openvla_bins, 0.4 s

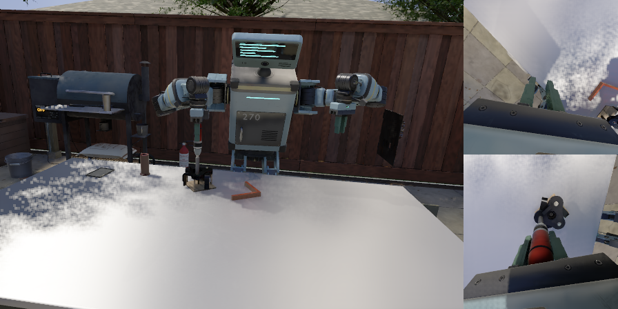R -140 -71 1260, -3 96 28, 0 -28 96, 34. L 475 -106 1349, -4 96 28, -86 10 -49, 22. Base. Camera 522, 5 -96 -28

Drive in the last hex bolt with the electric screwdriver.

141 95 138 128 128 128 2 128 128 128 128 128 128 50 128 128 128
